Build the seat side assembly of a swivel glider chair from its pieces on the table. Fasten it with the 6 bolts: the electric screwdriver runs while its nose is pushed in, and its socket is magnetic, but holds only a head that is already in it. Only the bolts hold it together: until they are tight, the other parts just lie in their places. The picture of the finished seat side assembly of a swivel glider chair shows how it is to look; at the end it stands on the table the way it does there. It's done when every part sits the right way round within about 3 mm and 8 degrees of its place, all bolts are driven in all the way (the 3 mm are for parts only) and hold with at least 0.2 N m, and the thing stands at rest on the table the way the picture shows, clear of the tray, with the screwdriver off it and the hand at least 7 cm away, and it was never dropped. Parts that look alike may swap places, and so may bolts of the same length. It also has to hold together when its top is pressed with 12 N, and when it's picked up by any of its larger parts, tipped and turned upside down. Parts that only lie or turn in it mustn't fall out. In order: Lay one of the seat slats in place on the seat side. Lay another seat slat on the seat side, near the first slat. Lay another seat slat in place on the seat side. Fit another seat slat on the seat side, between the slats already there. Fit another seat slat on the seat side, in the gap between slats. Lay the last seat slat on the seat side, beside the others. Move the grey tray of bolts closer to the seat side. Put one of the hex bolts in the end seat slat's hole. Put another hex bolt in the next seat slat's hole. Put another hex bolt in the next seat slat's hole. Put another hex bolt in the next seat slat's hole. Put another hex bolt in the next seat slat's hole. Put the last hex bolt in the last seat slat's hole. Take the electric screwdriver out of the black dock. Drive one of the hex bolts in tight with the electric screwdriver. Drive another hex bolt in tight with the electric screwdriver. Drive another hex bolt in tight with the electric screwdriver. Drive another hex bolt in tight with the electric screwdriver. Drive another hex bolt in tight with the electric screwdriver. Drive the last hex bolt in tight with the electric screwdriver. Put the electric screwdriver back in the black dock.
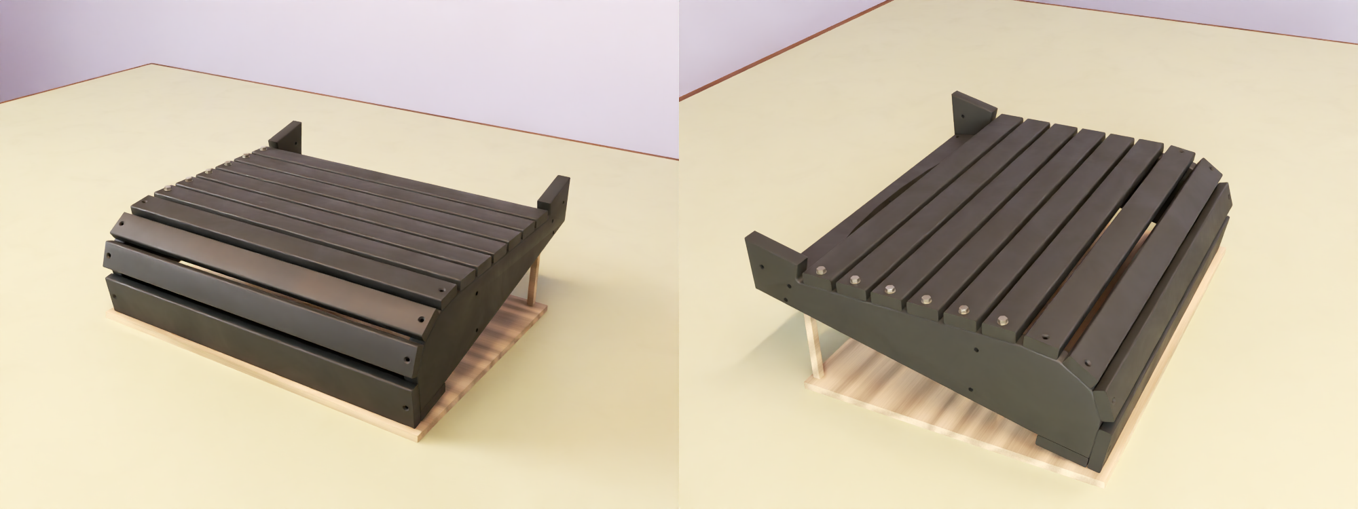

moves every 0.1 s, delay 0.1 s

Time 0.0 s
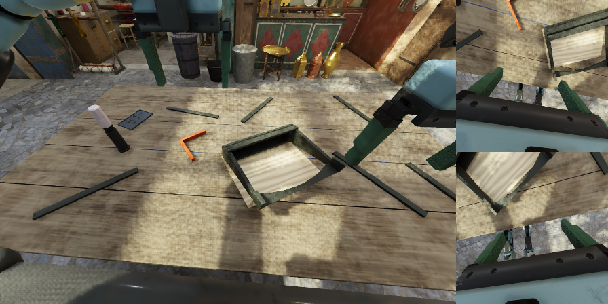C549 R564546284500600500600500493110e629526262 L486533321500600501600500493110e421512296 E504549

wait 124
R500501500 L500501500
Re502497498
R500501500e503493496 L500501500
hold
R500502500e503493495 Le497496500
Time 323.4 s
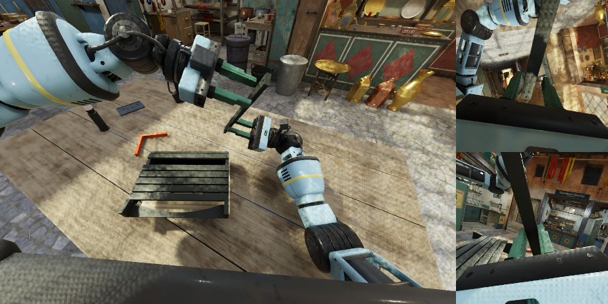C549 R503576347406466506523453585023e565606267 L515538323594535494523453585040e395534293 E504549

hold
hold
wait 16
L500500500500500500496
L501501500
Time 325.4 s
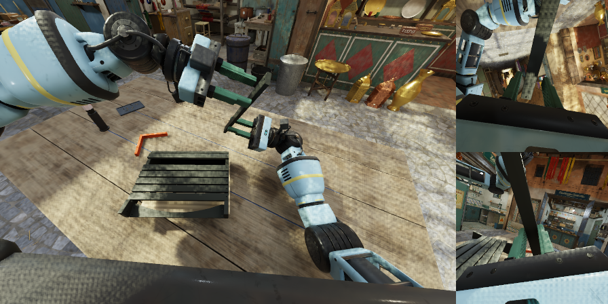C549 R503576347406466506523453585023e565606267 L515538323594534494523453585040e395534293 E504549

L503501499
L504502499
L503502499
hold
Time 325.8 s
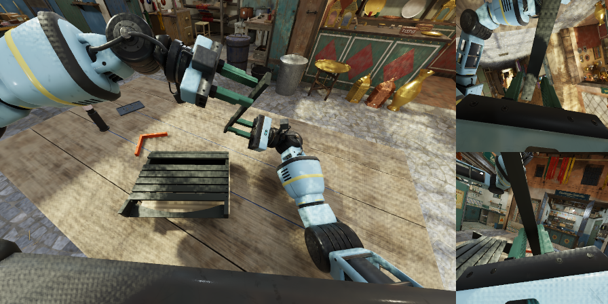C549 R503576347406466506523453585023e565606267 L516538323594534494523453585036e396534293 E504549

hold
L500500500500500500464
hold
hold
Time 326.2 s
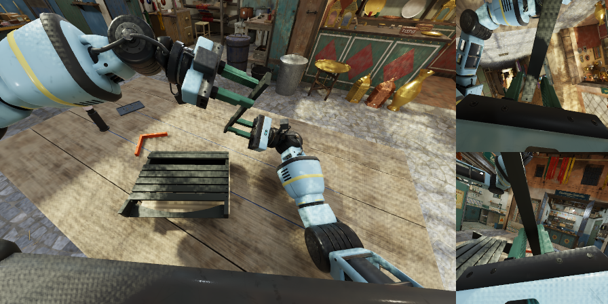C549 R503576347406466506523453585023e565606267 L516539323594534494523453585028e396534293 E504549

hold
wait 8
R500500500500500500523
hold
hold
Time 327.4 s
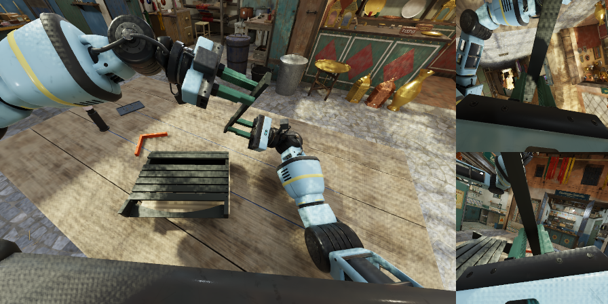C549 R503576347406466506523453585023e565606267 L516539323594535494523453585023e396534293 E504549

hold
R501500500 L500499500
R504502500 L498499500
R510504500 L496498500
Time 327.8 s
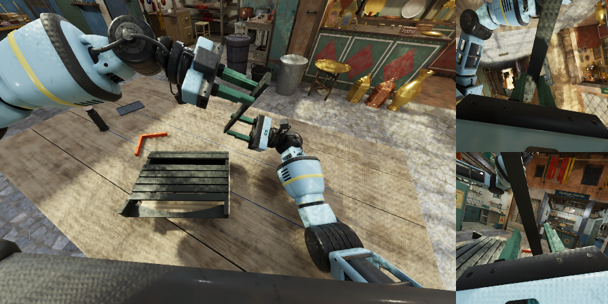C549 R503576347406466506523453585046e565606267 L516539323594535494523453585023e396534293 E504549

R519507499 L492498501
R527509497500500499500 L489501502499500502500
R533509494500500495500 L486509503497499507500
R538507490499500490500 L486518505496497513500
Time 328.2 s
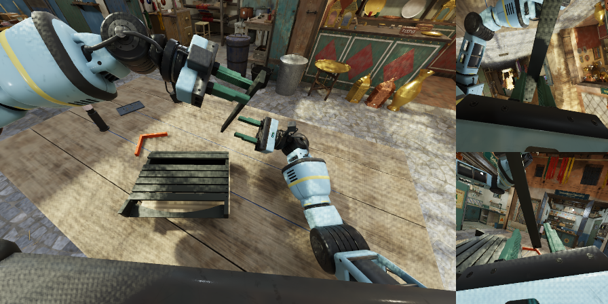C549 R511579346406467506523453585046e569607266 L513539323593535493524454585023e394534292 E504549

R542504486498500483500 L486530507494496520500
R544502482498499478500e547495490 L486539508492494524500
R545501479498499475500 L485544509492492527500
R545500478498500473500 L484545510493491528500
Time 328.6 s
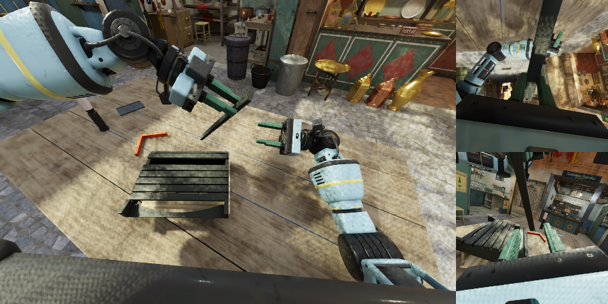C549 R528580340401489507511451586046e587606262 L507550326581558494529469591023e395528291 E504549

R546499478499500472500 L483544510494491528500
R548499478499499472500 L483544510495490528500
R550499478498499472500e542471493 L483543510496489528500e529482508
R550499478498500472500 L483543510497488528500
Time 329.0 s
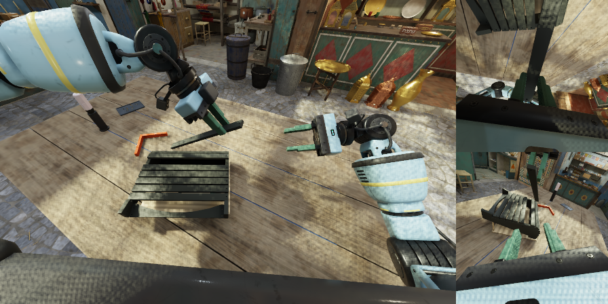C549 R548580331405530507491452587046e609597258 L499570330552585496524489596023e403520294 E504549

R550498478498500473500 L482542510498488527500
R551498478498499473500 L483541509499488525500
R551497478498499472500e537456486 L486539508500490521500e532499508
R551497479497500472500e539447481 L490537506501493516500
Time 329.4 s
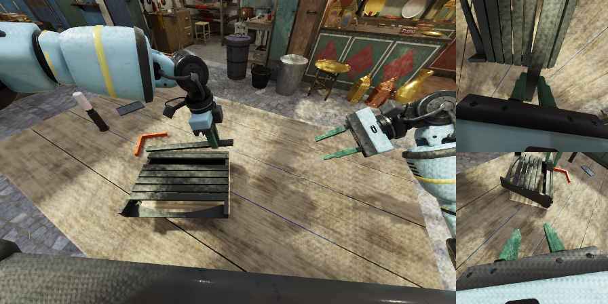C549 R570580322424565505473462589046e625584254 L492588334516599499508500600023e417516298 E504549

R553496479498500472500e533448479 L494532503501496509500
R553496478498500472500e525454480 L497527501501498504500
R553495478498500473500e520458480 L499518500
R552494478498500474500e515465481 L500510499
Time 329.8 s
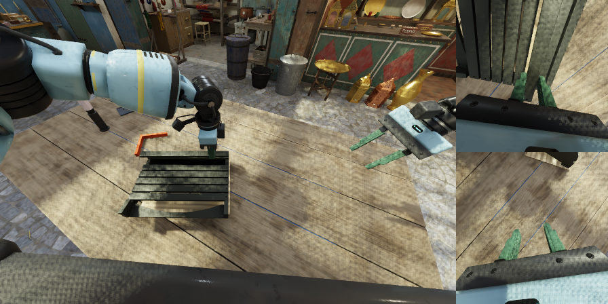C549 R593579312458591503461479590046e639563245 L489602336500600500501500600023e425519301 E504549

R548493480498500475500e510473483 L500504499
R540494483498500479500
R528496488499500485500
R516499493499500491500
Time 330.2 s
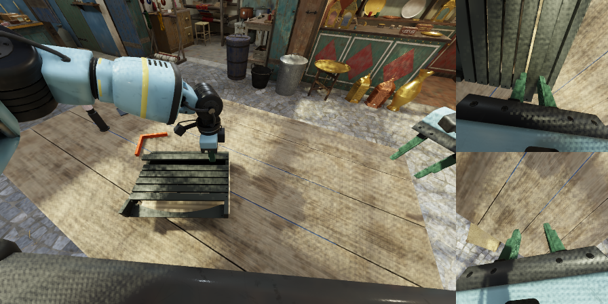C549 R613576304492600501457496590046e644551238 L489605336500600501501499600023e426521302 E504549

R507499497
hold
hold
L500499500500500501500
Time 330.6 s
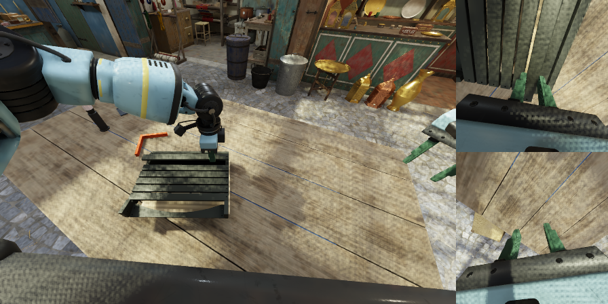C549 R617576302500600500457500590046e644550236 L489605336500600500501500600023e426521302 E504549

hold
hold
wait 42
L500501500
L500501500499500500500
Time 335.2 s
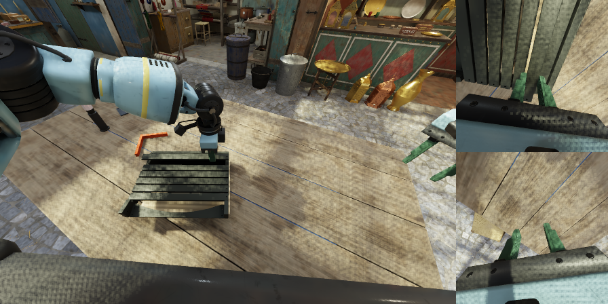C549 R617576302500600500456500590046e644550236 L489605336500600500501500600023e426521302 E504549

L500502500499500501500
L501502501
L501505500500500500500
L500507500500500499500
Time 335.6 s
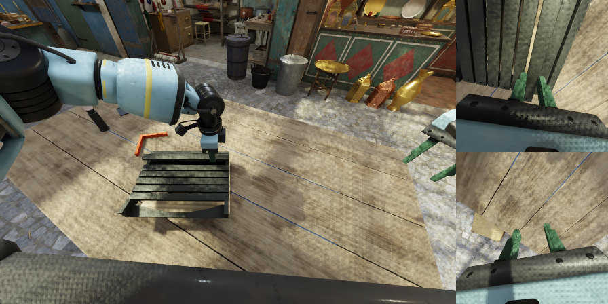C549 R617576302500600500456500590046e644550236 L489606336499600500501500600023e427521302 E504549

L499509500500500499500
L499509500500500498500
L500507500
L500504500500500499500
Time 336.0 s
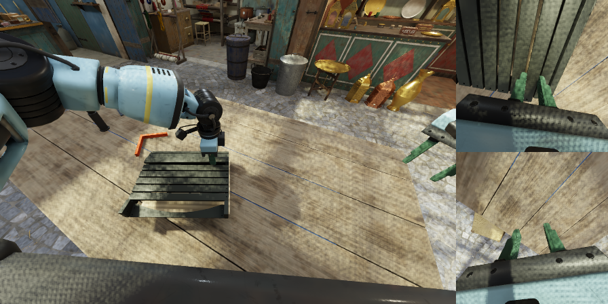C549 R617576302500600500456500590046e644550236 L489610336502600499501501600023e426524302 E504549

L500502500500500499500
hold
L500501500
L500501500500501499500
hold
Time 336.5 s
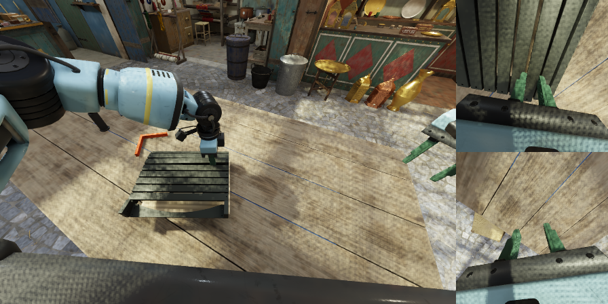C549 R617576302500600500456500590046e644550236 L489611336502600499501500600023e426525302 E504549

L501500500500500499500
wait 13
L500501500500500500514
L500501500500500500506
hold
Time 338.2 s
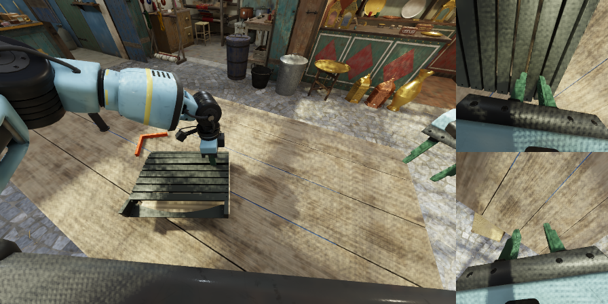C549 R617576302500600500456500590046e644550236 L489611336503600500501500600026e426525302 E504549

hold
hold
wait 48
L500499500
L500496500
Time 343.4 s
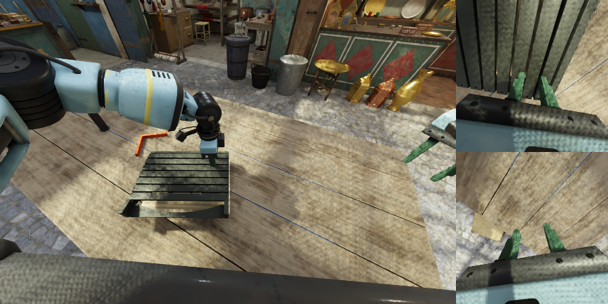C549 R617576302500600500456500590046e644550236 L489611336503600499501501600029e425525302 E504549

L499492500
L495487498
L489484497500500500517
L477486494
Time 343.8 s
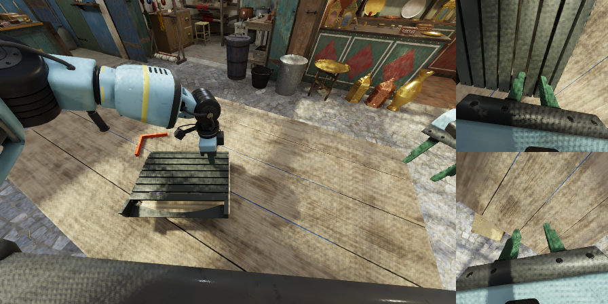C549 R617576302500600500456500590046e644550236 L488608336503600499501501600029e424523302 E504549

L465491491
L456496489e462491485
Re500498500 L452499487500500501500
L451499486
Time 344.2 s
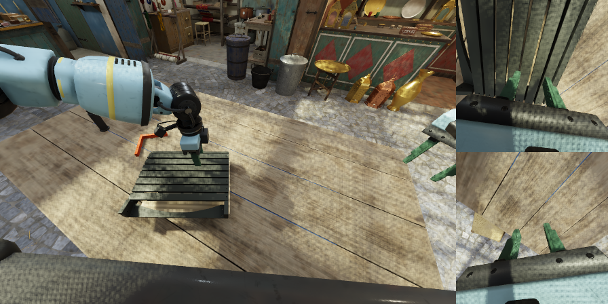C549 R617575302500600500456500590046e644550236 L475603332503600500501500600046e411518297 E504549

L452497488e455504478
R500502500 L451502487499500501500e454516476
Re500500501 L451500488
L451499487500500501500e457516470
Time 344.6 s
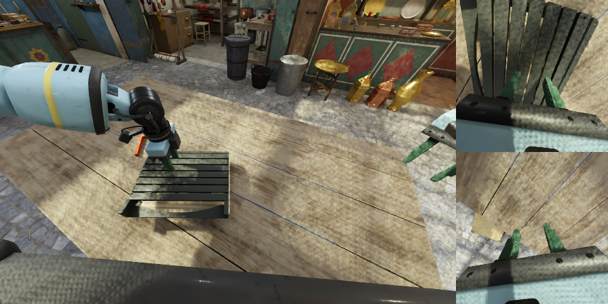C549 R617575302500600500457500590046e645550236 L454603326502600500501500600046e392519287 E504549

L452497488
L453503487
L460500491500500501500
L471500493e481513479
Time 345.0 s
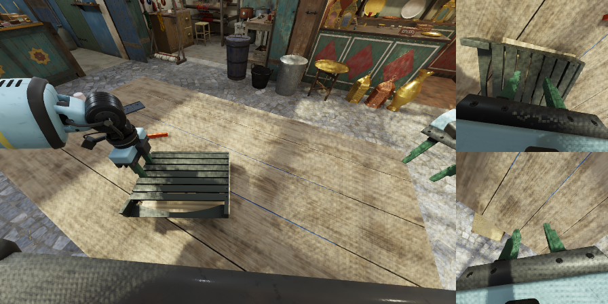C549 R617576302500600500457500590046e645549236 L433604321502600500501500600046e375526274 E504549

Re500502502 L481500496
L490501499e495507494
L497501499
hold
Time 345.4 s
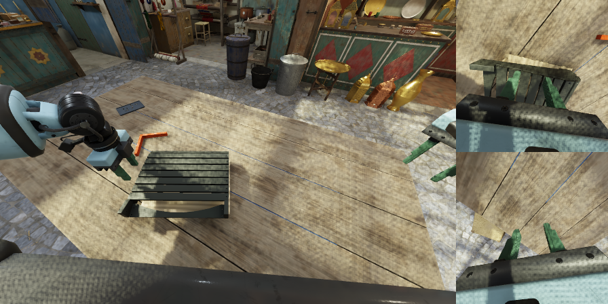C549 R617576302500600499456501590046e645549236 L424603318501600500501500600046e369530266 E504549

hold
hold
hold
hold
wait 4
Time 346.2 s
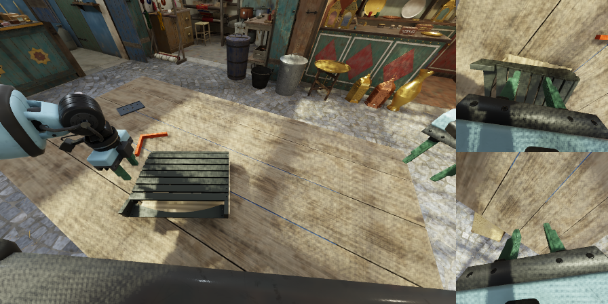C549 R617576302500600500456500590046e645549236 L424603319501600500501500600046e369530267 E504549

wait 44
L498498500
L494493500
L487486499
L478477498
L471469498
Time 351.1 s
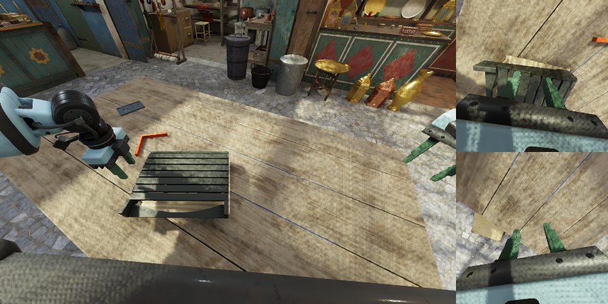C549 R617576302500600500456500590046e645549236 L421600319501600500501500600046e368530264 E504549

L468465498
L467464498
L468465498
L472469498
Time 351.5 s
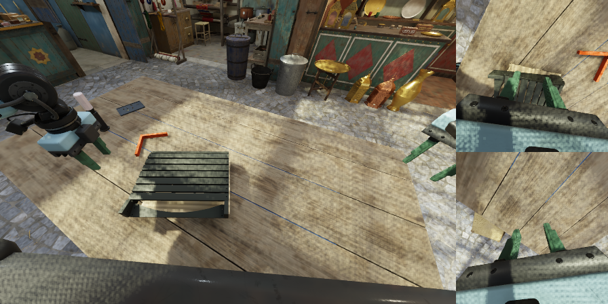C549 R617576302500600500456500590046e645549236 L408586318501600501501499600046e363531255 E504549

L480478499
L488487499
L495495500
L499499500500500501500
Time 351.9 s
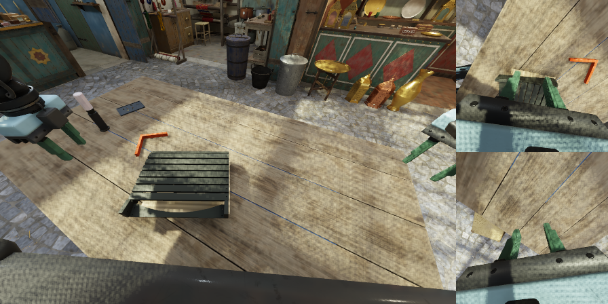C549 R617576302500600500456500590046e645549236 L399576317501600500501500600046e361531250 E504549

hold
hold
hold
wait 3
B501502500
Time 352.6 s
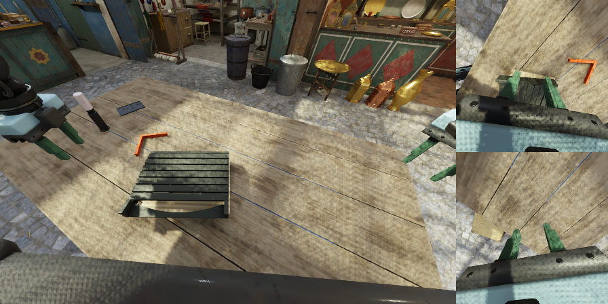C549 R617576302500600500456500590046e645549236 L399576317500600500501500600046e361531250 E504549

B502504500
B502505500
B503507500
B504509500
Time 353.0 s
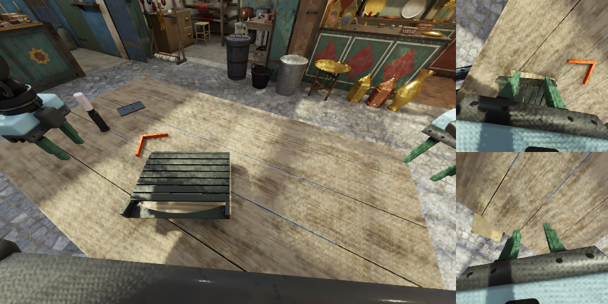C549 R617576302500600500456500590046e645549236 L399576317500600500501500600046e361531250 E504549

B505511500
B506512500
B507514500
B507516500
